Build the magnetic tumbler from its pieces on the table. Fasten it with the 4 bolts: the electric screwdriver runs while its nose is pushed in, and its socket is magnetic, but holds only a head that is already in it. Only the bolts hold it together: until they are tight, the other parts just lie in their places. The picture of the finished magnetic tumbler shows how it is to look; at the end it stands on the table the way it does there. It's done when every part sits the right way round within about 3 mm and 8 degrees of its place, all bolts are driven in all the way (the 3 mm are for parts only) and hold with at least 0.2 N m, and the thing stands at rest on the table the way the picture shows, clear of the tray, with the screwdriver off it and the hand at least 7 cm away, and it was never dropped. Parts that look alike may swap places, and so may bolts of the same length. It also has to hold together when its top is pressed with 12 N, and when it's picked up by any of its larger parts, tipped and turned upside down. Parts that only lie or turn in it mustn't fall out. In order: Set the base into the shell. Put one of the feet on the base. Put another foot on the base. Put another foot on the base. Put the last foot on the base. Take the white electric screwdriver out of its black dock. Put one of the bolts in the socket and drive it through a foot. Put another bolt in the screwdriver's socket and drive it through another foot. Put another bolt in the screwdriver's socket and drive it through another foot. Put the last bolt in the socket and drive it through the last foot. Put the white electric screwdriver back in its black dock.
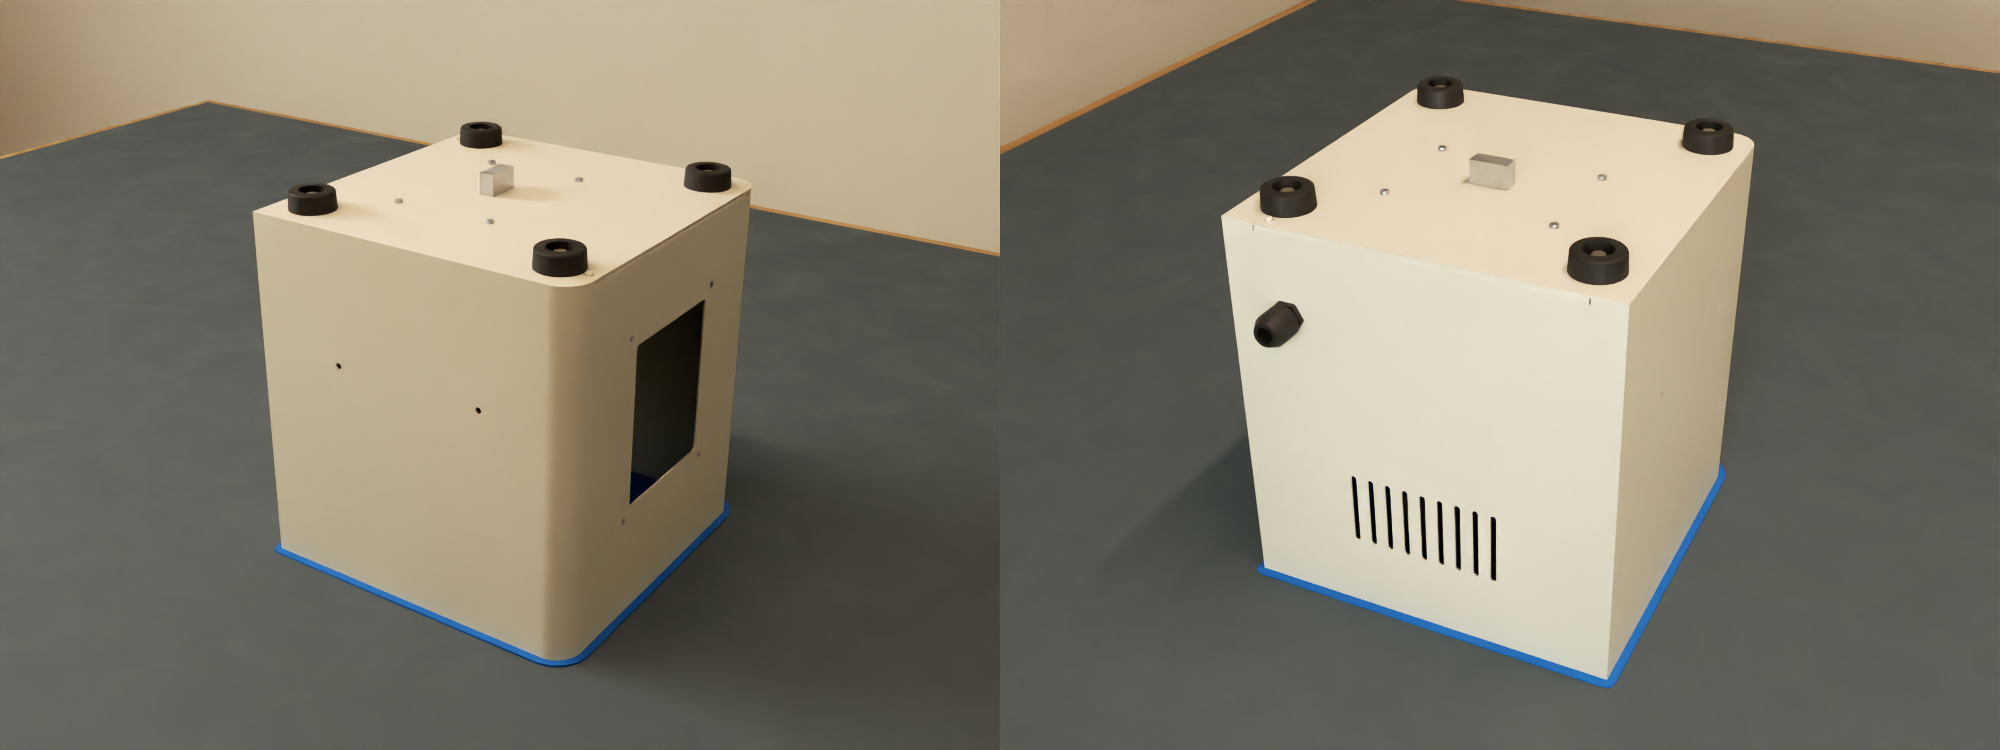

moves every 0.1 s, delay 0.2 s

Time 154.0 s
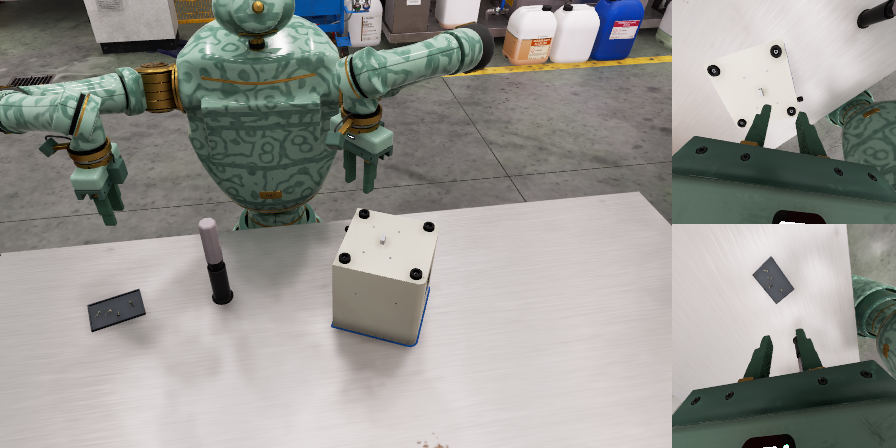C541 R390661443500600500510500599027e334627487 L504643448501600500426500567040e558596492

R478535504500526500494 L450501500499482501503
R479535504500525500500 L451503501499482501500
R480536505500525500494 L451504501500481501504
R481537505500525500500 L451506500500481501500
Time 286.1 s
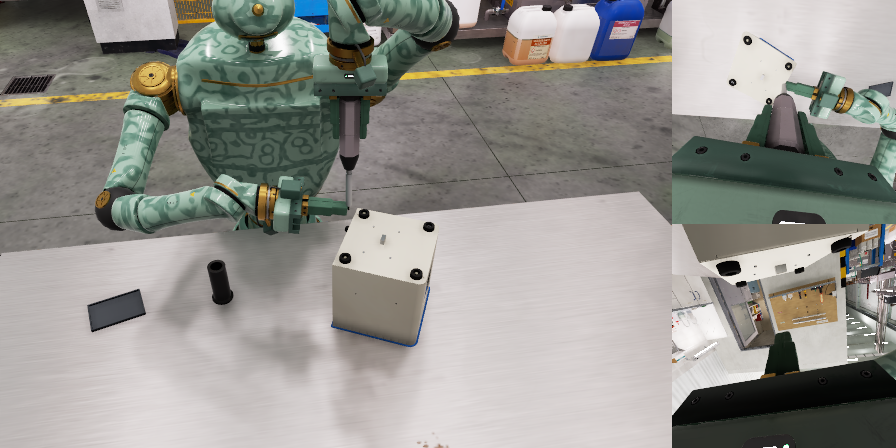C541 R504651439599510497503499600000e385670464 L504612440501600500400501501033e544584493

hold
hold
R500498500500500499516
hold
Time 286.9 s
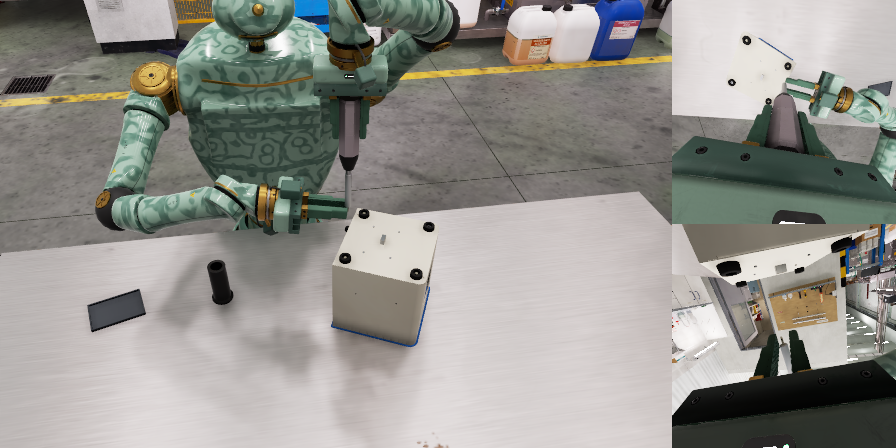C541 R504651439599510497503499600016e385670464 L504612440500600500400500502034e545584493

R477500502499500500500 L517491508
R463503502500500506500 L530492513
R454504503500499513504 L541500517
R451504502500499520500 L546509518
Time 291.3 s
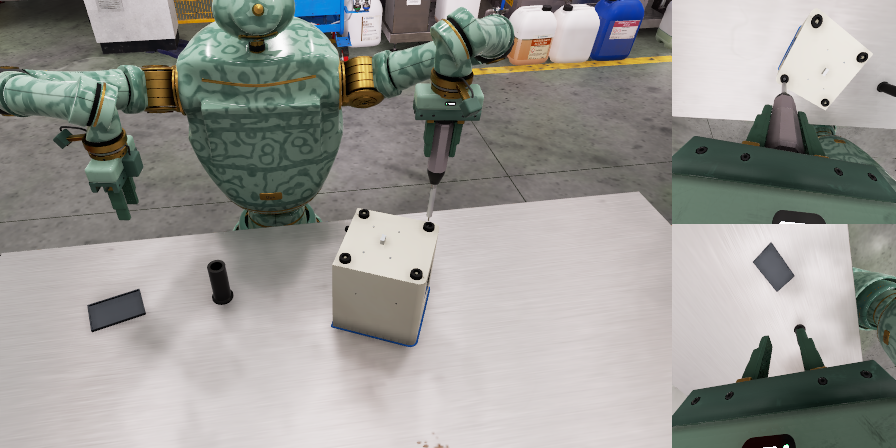C541 R402651440499600500503500600036e344611481 L547632455500600501400500502034e579601515

L500502500
L500501501
L500499501
hold
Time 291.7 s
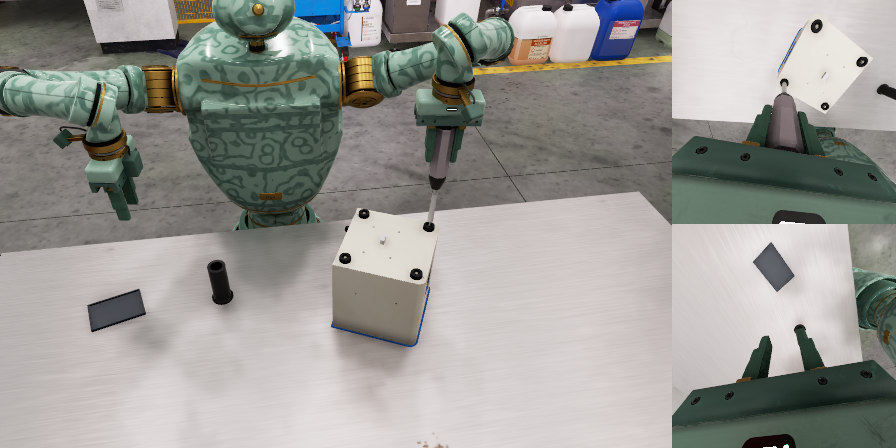C541 R402651440499600500503500600036e344611481 L547633453500600501400500502034e579601513

hold
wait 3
L499499501
L499502501
L499504501
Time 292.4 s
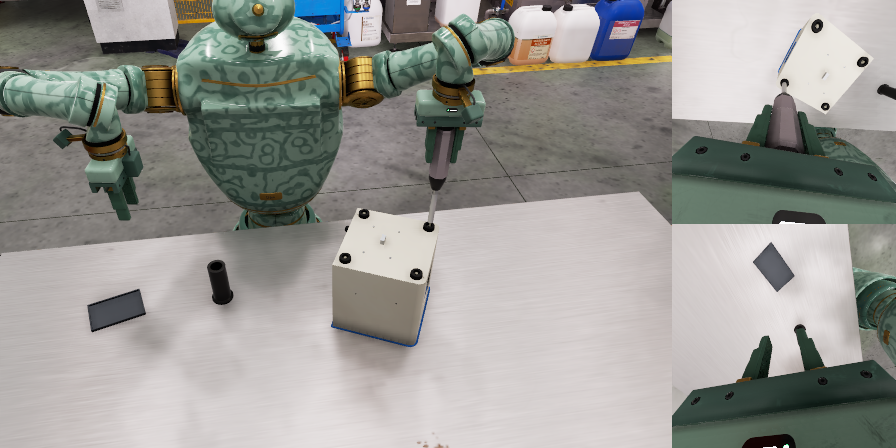C541 R402651440499600500503500600036e344611481 L547633453500600501400500502034e579601513

L500504501
L500504501
R500499500 L500504501
hold
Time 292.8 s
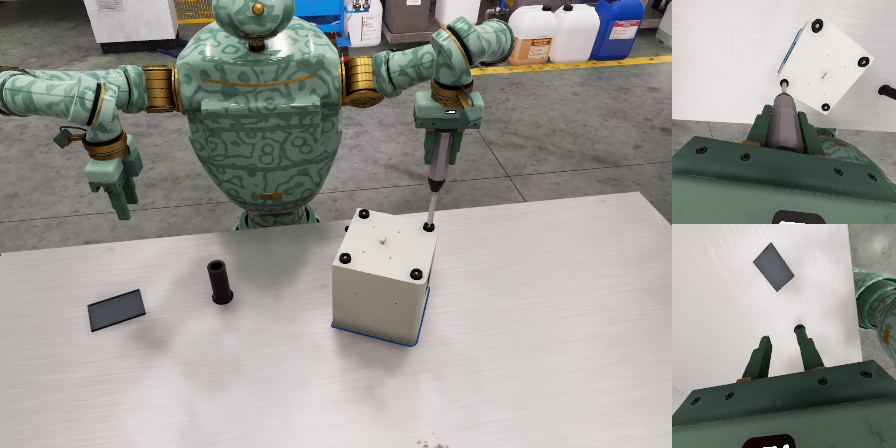C541 R402651440499600500503500600036e344611481 L547634453500600500400500502034e579602513

hold
L500501501
L499501501
L500502501
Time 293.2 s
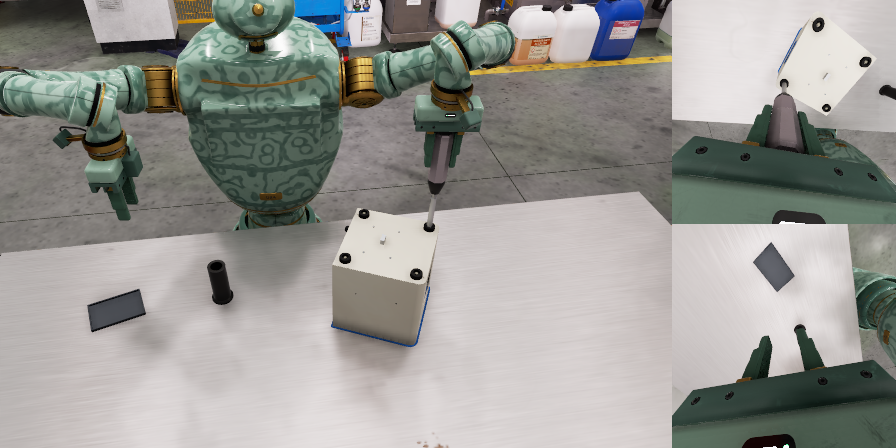C541 R402651439499600500503500600036e344611481 L547636453500600500400500502034e580603513

L500503500
hold
hold
hold
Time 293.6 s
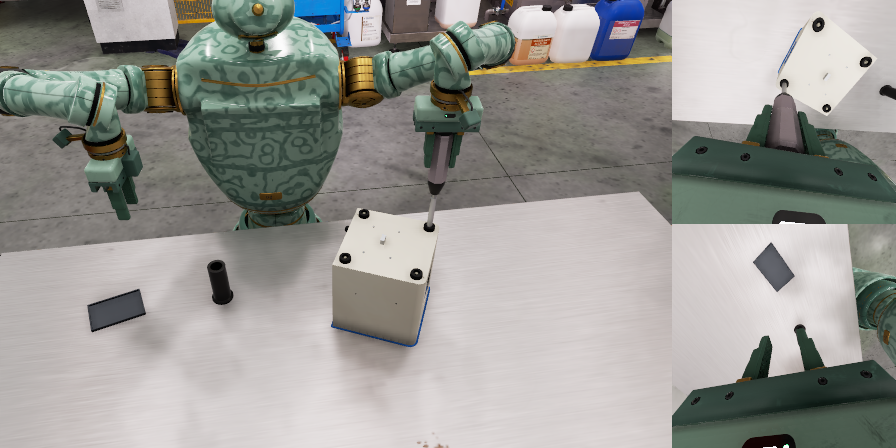C541 R402651440499600500503500600036e344611481 L547636453500600500400500502034e580603513

L500502501
hold
hold
hold
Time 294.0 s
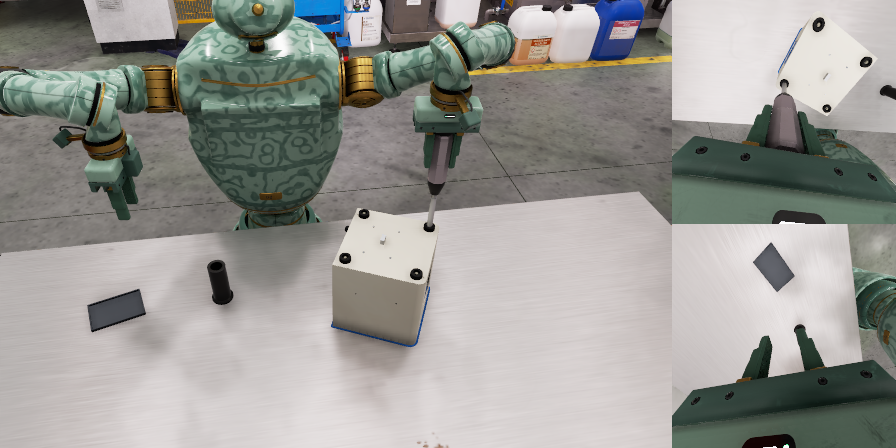C541 R402651440499600500503500600036e344611481 L547636453500600500400500502034e580603513

L500503500
hold
L500503501
hold
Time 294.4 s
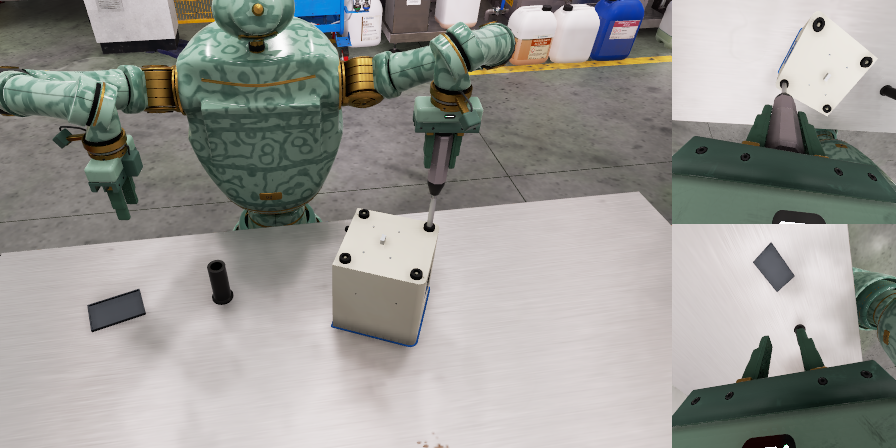C541 R402651440499600500503500600036e344611481 L547637453500600500400500502034e580603513

L500503501
L500503500
hold
L500503500
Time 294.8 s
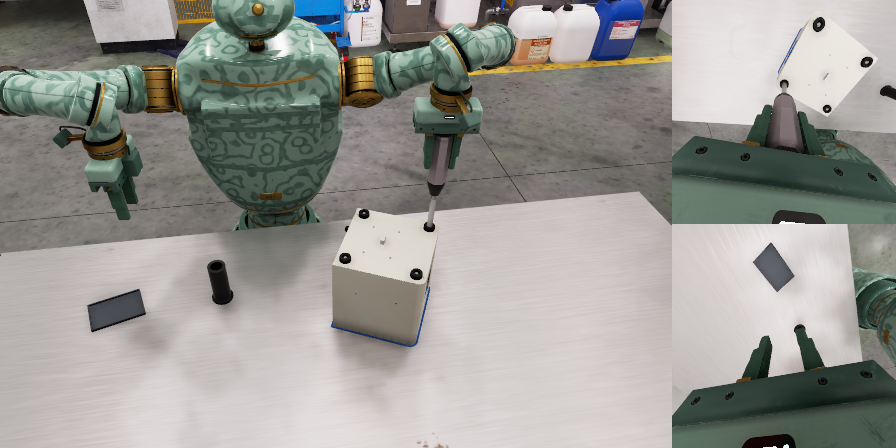C541 R402651440499600500503500600036e344611481 L547637453500600500400500502034e580604514

L500503501
L500503501
L500503501
L500504500
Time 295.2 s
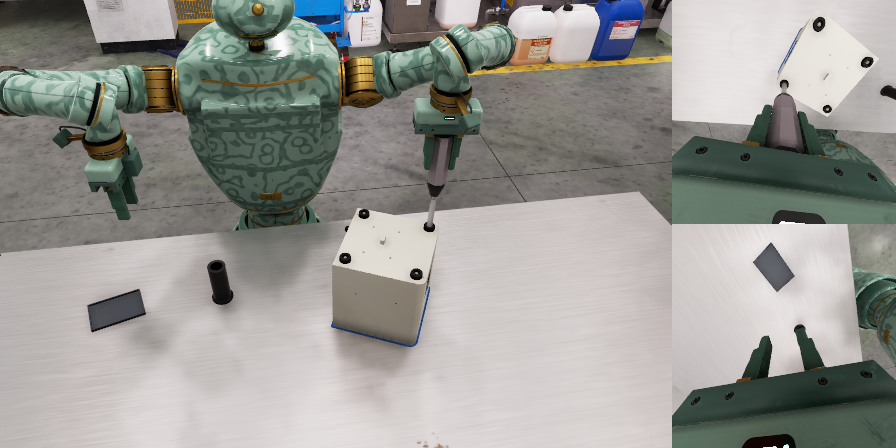C541 R402651440499600500503500600036e344611481 L547637453500600500400500502034e580604513

hold
hold
L500503501
hold
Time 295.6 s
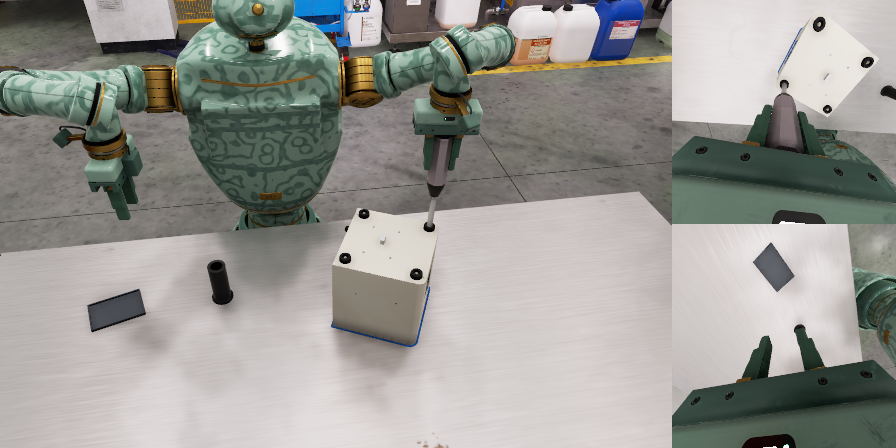C541 R402651440499600500503500600036e344611481 L547638453500600500400500502034e580604513

L500504501
hold
hold
hold
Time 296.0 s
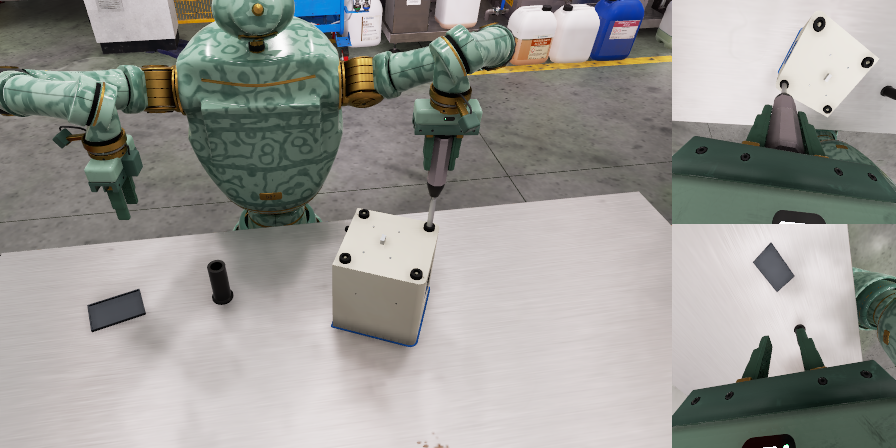C541 R402651440499600500503500600036e344611481 L547638453500600500400500502034e580604513

hold
hold
L500504500
hold
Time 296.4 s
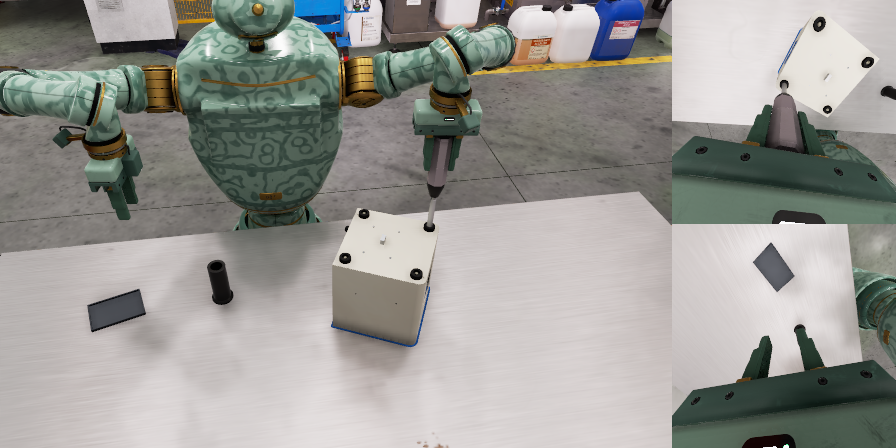C541 R402651440499600500503500600036e344611481 L547638453500600500400500502034e580604514

hold
hold
hold
L500504501
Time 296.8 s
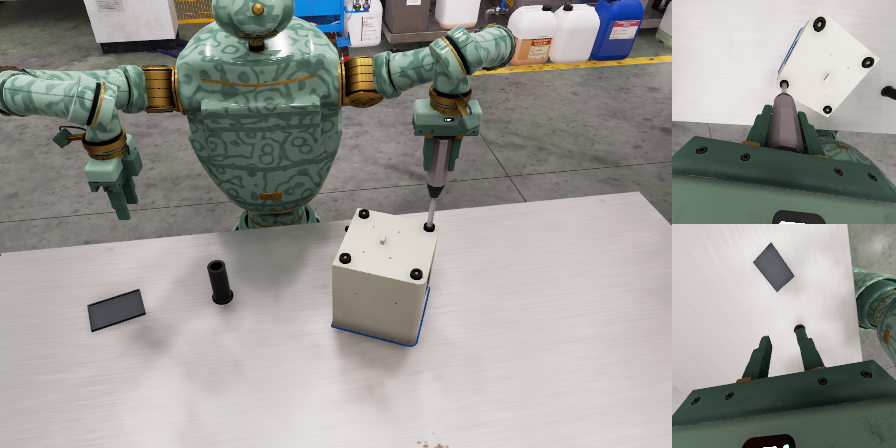C541 R402651440499600500503501600036e344611481 L547638453500600500400500502033e580604513

hold
hold
hold
hold
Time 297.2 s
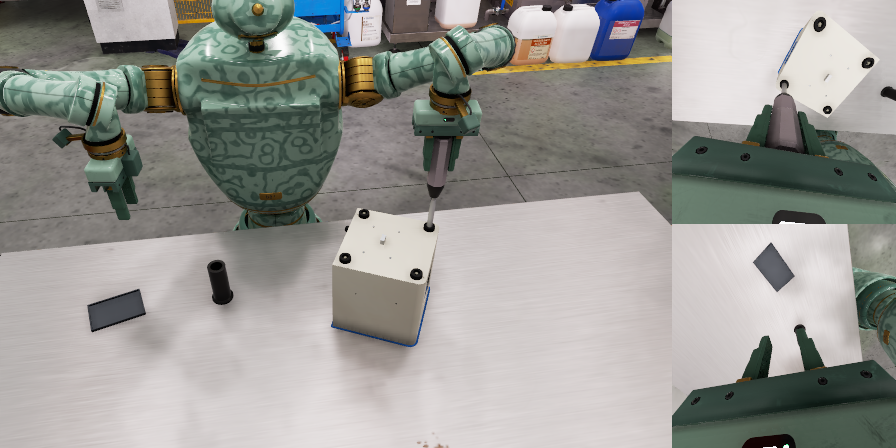C541 R402651440499600500503501600036e344611481 L547638453500600500400500501034e580604513

hold
hold
hold
hold
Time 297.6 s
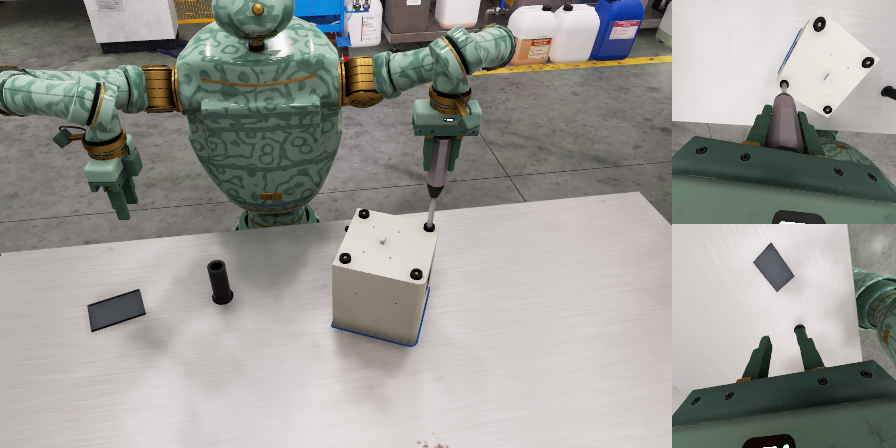C541 R402651440499600500503500600036e344611481 L547638453500600500400500502034e581604513

hold
hold
hold
hold
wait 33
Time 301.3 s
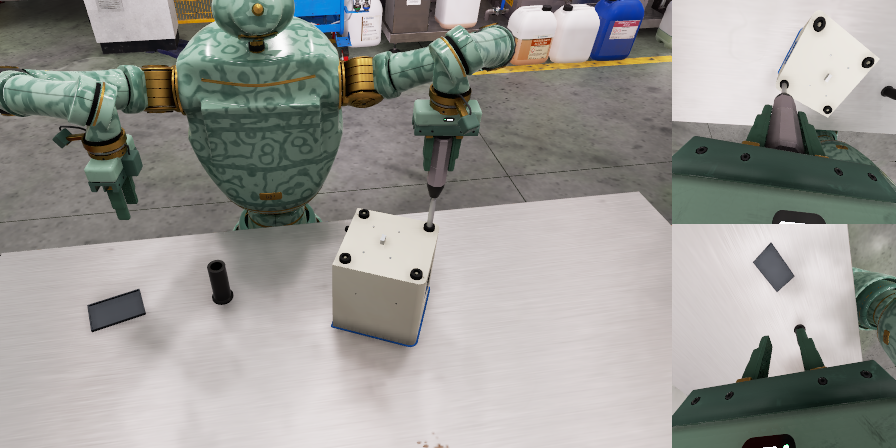C541 R402651440499600500503501600036e344611481 L547638453500600500400500502034e580604513

hold
hold
hold
hold
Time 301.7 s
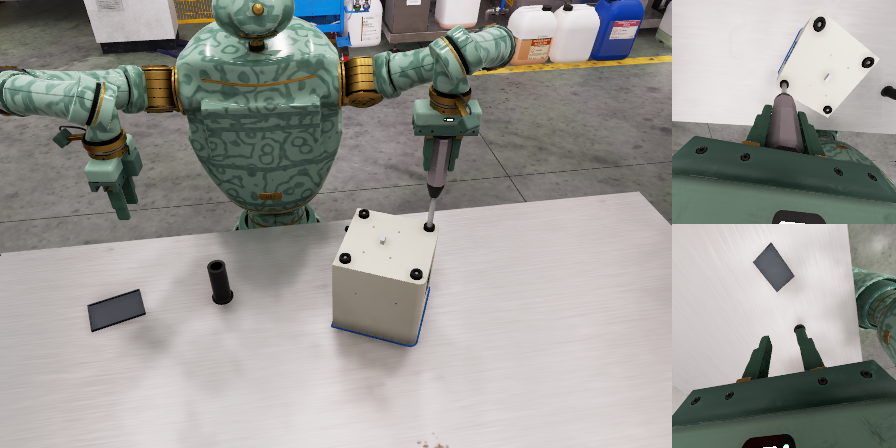C541 R402651440499600500503501600036e344611481 L547638453500600500400500502034e580604513

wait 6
R499500501 L500503500
R492497506 L500491500
R484494512 L499477498
R476496518 L489467493
R470502521 L476462487
R471504516 L466467481
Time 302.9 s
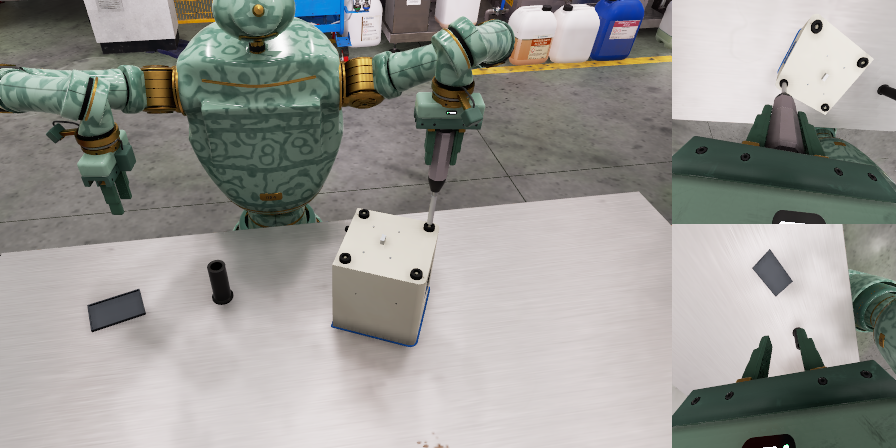C541 R396650444499600499503501600036e339612487 L546630451499600501400499502034e577599512

R478503508 L461477477
R489501503 L457485477
L452489479
L449493483
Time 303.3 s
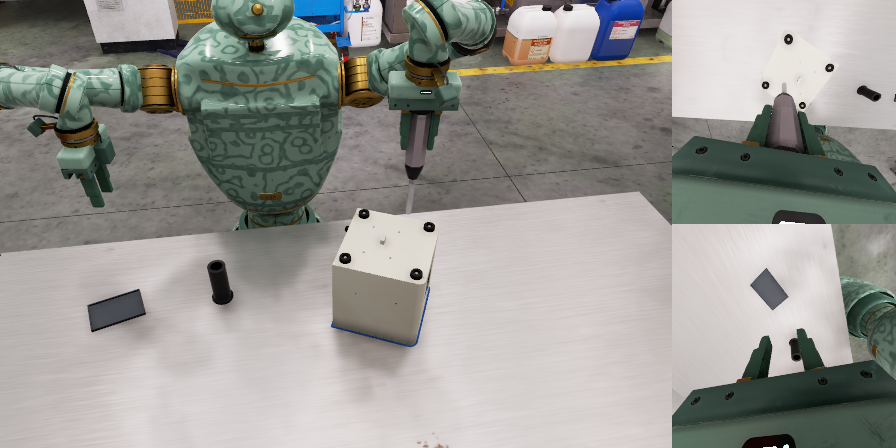C541 R386651449500600499503501600036e332615494 L529619442500600501400500502034e562590501

L448497485
L449500488
R500500501 L449502491
L448504495
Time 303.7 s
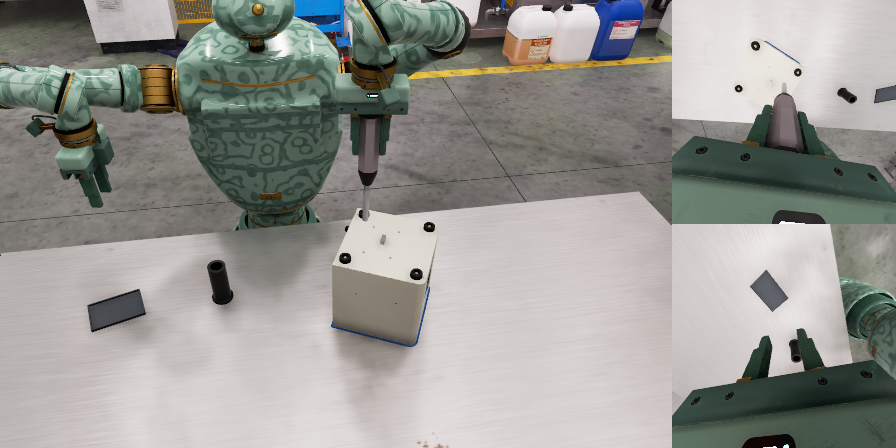C541 R386651449499600500503500600036e332614494 L507618435500600501400500502034e546588490

L447505499
L449507501
L449510503
L450513505
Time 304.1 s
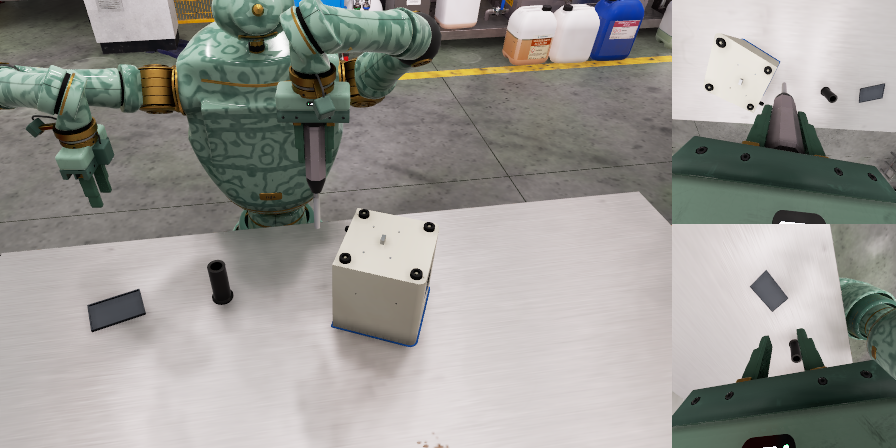C541 R386651449499600500503500600036e332615494 L487620434500600501400500502034e535588485

L451515508
L453517510
L455520511
L457523513
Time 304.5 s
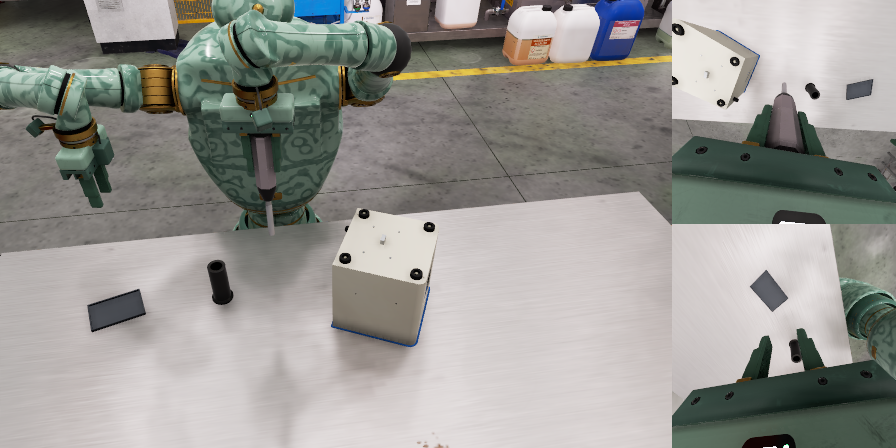C541 R386651449499600500503500600036e332615494 L466627437500600501400500502034e522591480

L459524514
L461527516
L464532518
L471535516
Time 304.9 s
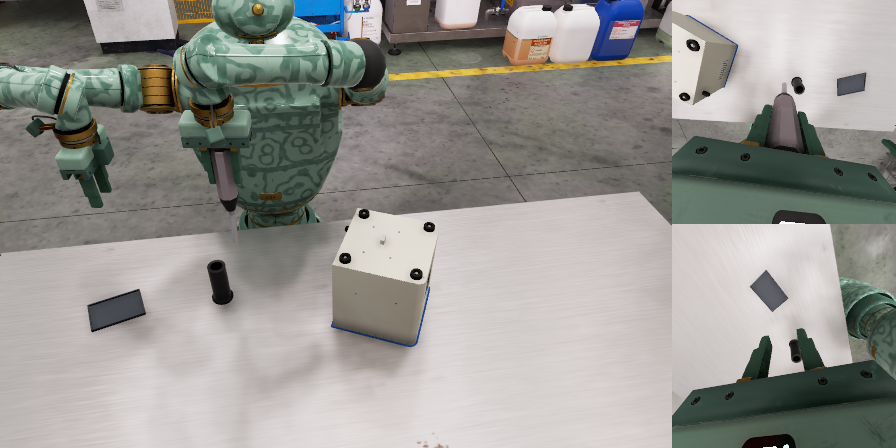C541 R386651449499600500503500600036e332615494 L447637442500600500400500502033e510597476

L479536513
L487532509e496523490
L494524505
L498513503
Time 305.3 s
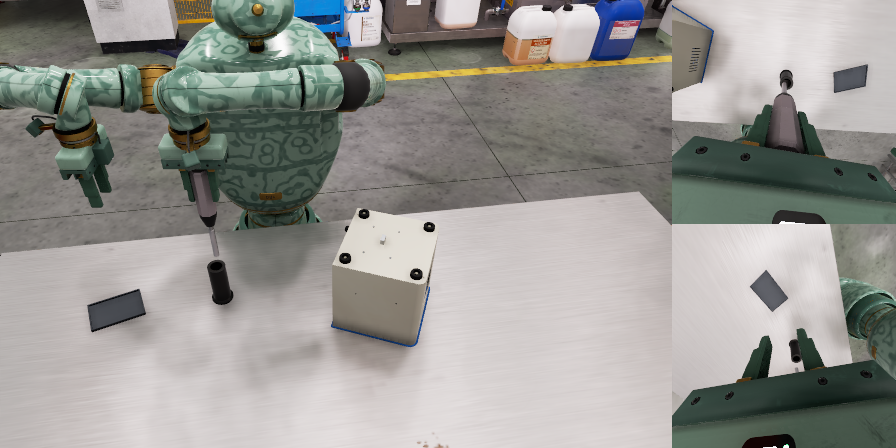C541 R386651449499600500503500600036e332615494 L435653448500600500400500502034e503605472

hold
hold
hold
hold
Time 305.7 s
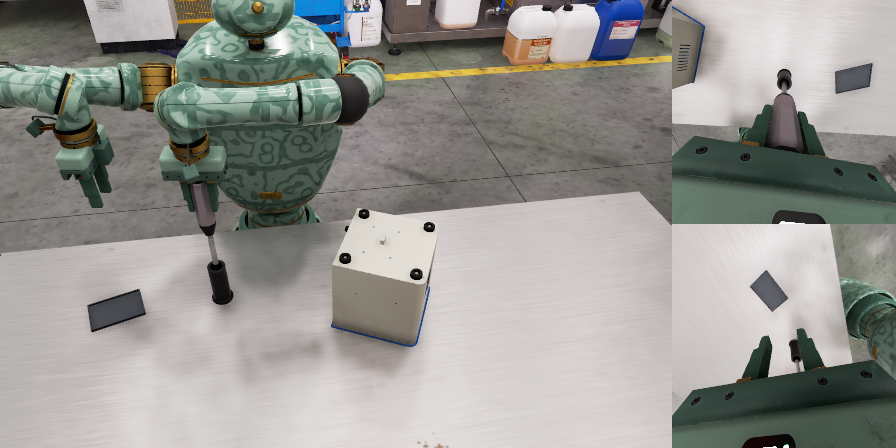C541 R386651449499600500503500600036e332614494 L434658449500600500400500502034e503610470

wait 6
L500503501
L500511501
L500516501
L499517501
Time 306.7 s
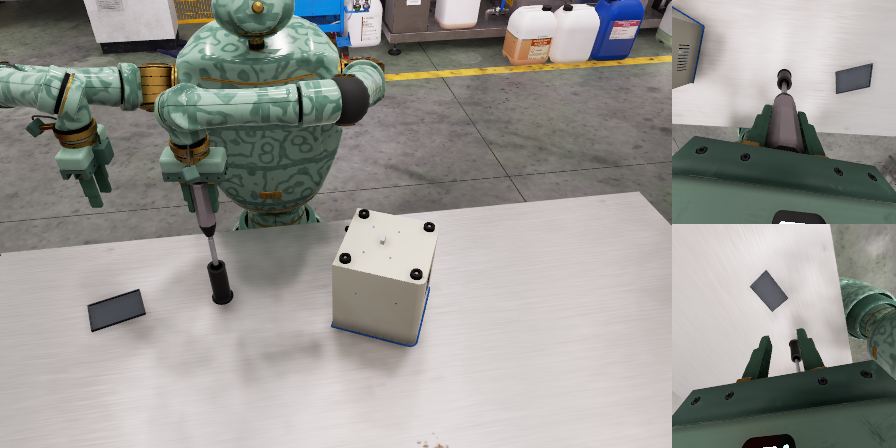C541 R386651449500600500503500600036e332614494 L434661449500600500400500502034e503612470

L499520502
L499526502
L500529501
L500527501
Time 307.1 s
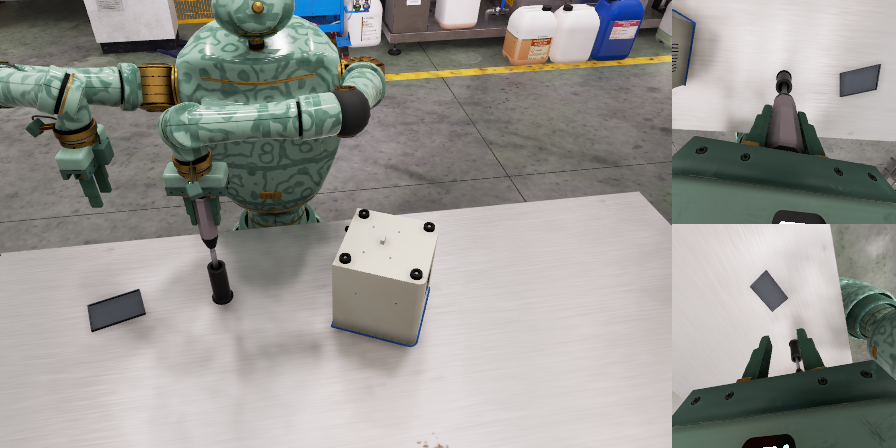C541 R386651449500600500503500600036e332614494 L434669449500600500400500502034e504616468

L500522501
L501516501
L500509501
hold
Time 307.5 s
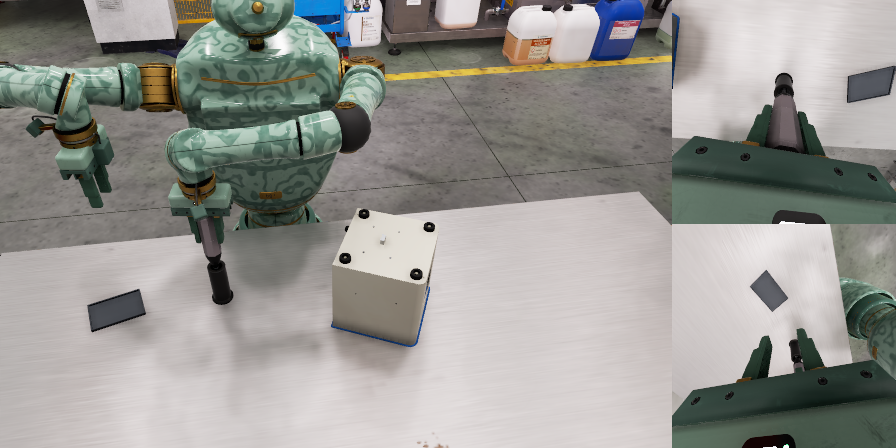C541 R386651449499600500503500600036e332614494 L434681449500600500400500502034e504623467

hold
L500498502
hold
hold
L500500501
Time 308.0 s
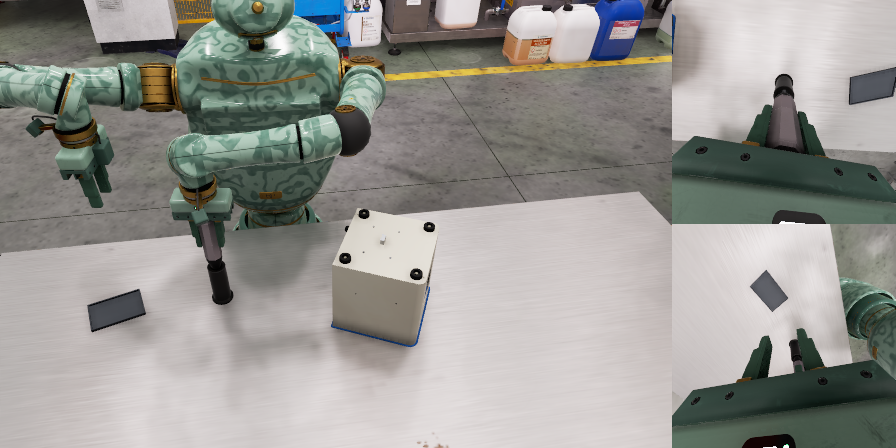C541 R386651449499600500503500600036e332614494 L434682449500600500400500502034e504625466

L500503501
L500504501
L500505502
L500498501500500500500
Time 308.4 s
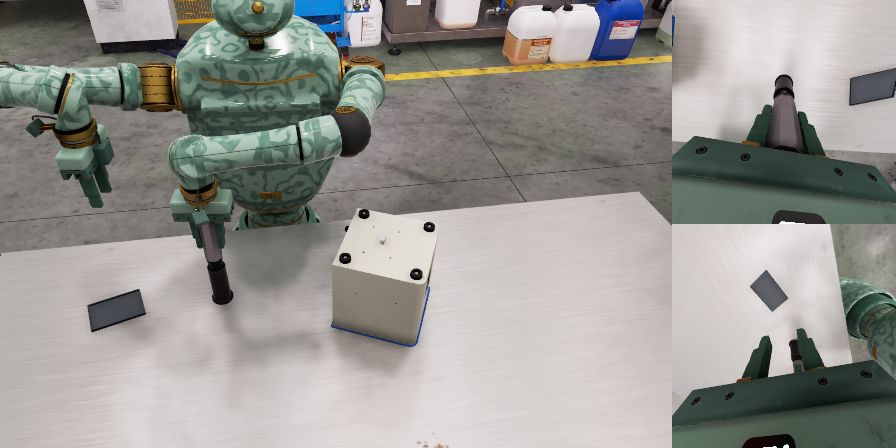C541 R386651449499600500503500600036e332614494 L434683449500600500400500502034e504625466

L499495502501500500500
hold
hold
hold
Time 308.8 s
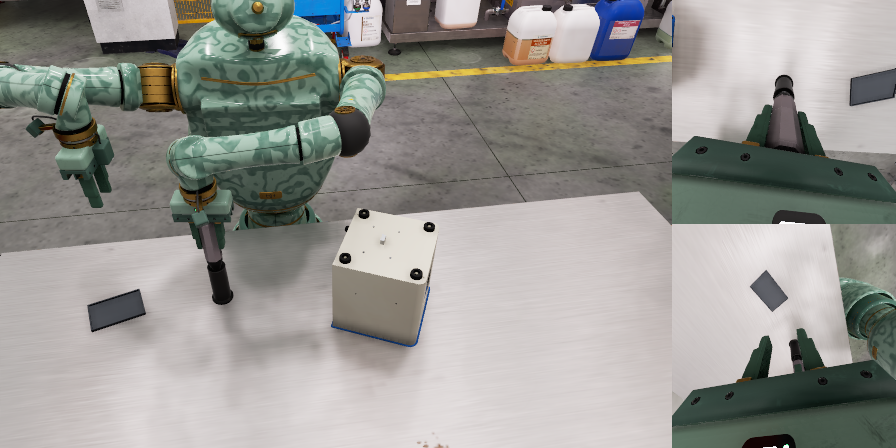C541 R386651449499600500503500600036e332614494 L434683449501600500400501502034e504625466

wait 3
L500500502501500501523
hold
hold
L500499501500500500500
L500494501
